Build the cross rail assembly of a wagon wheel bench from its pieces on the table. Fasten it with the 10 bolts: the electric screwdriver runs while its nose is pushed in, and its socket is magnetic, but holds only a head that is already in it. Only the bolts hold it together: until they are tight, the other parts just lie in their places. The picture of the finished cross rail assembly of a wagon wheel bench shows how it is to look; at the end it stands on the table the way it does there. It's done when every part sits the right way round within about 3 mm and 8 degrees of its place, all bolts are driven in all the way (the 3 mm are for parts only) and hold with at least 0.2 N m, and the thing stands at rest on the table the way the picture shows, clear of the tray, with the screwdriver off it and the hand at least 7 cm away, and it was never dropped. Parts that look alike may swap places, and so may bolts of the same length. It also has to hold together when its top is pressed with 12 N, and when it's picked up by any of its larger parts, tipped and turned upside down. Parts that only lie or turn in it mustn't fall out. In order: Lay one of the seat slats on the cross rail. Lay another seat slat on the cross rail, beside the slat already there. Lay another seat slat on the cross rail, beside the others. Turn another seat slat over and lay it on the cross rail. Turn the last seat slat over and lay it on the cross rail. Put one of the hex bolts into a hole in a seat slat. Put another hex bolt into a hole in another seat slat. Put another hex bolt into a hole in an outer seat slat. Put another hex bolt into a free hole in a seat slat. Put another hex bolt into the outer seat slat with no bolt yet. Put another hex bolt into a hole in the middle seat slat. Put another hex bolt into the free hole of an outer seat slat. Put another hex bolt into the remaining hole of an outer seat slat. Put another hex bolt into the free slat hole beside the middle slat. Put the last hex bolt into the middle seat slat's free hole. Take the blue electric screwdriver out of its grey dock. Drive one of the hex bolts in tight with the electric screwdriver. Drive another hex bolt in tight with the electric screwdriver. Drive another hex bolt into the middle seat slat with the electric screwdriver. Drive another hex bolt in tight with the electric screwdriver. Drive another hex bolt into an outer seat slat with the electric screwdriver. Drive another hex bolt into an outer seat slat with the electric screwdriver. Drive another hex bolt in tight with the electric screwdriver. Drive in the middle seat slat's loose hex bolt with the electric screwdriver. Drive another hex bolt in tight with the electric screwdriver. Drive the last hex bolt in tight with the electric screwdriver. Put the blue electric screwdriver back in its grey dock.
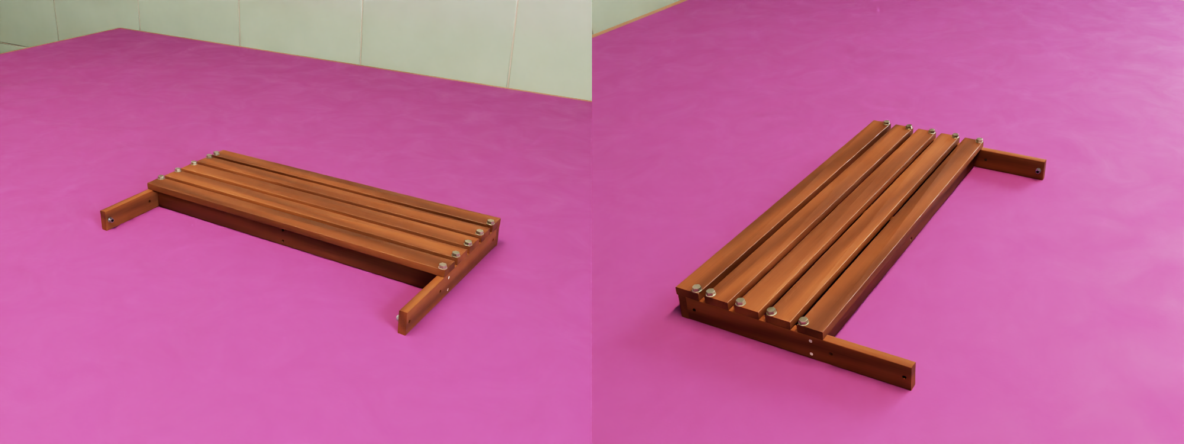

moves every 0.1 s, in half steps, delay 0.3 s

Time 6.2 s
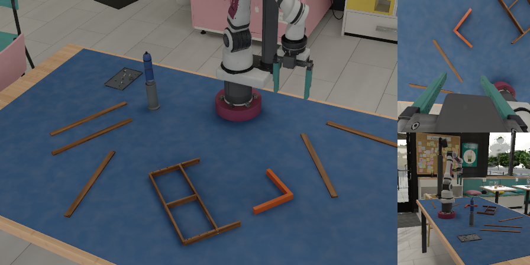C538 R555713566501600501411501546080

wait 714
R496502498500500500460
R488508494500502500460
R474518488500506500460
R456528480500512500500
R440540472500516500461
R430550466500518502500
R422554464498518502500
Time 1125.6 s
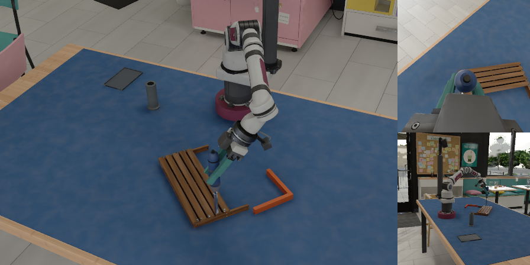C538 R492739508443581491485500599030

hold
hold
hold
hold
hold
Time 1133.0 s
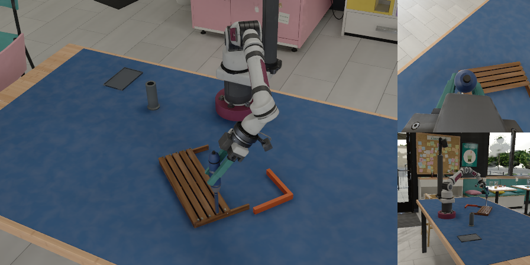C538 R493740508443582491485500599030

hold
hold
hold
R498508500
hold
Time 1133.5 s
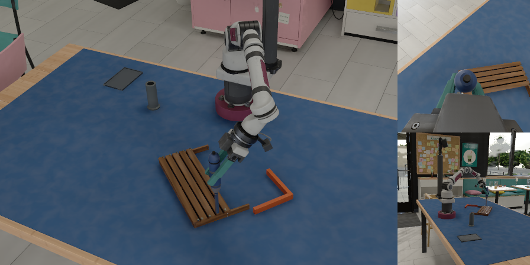C538 R493740508443581491485500599030

hold
hold
R500508500
hold
hold
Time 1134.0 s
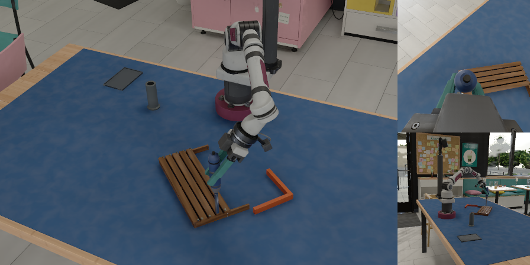C538 R492740508443582491485500599030

hold
hold
hold
hold
hold
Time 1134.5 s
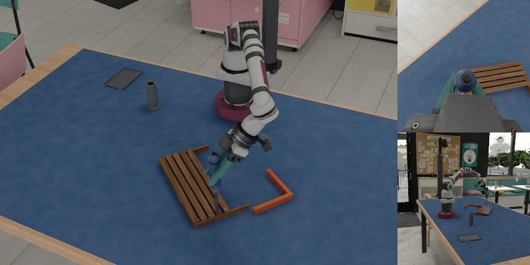C538 R492740508443582491485500599030

R500508500
hold
hold
hold
hold
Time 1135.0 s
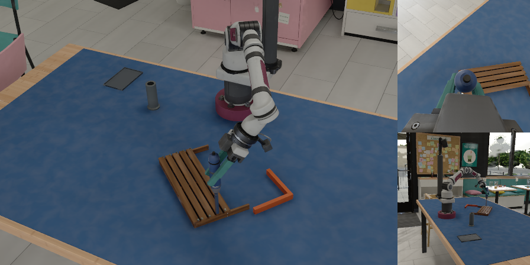C538 R493741508443581491485500599030

hold
hold
R500508500
hold
hold
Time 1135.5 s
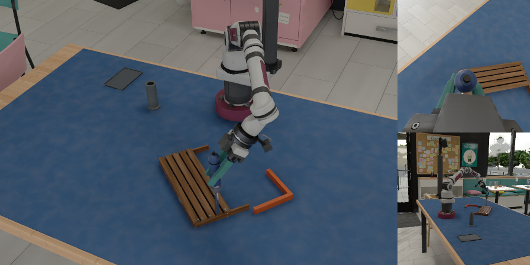C538 R493741508443581491485500599030

hold
hold
R498508500
hold
hold
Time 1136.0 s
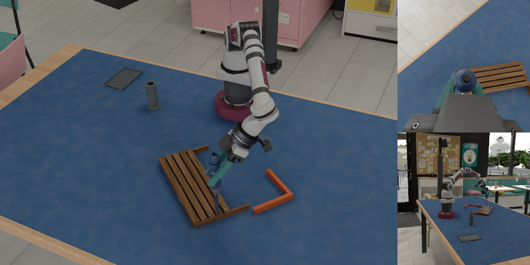C538 R493741508443581491485500599030

hold
R500508500
hold
hold
hold
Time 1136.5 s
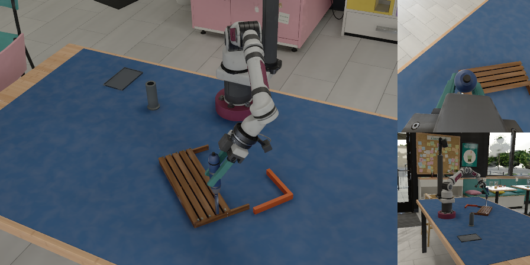C538 R492741508443582491485500599030

hold
hold
hold
R500508500
hold
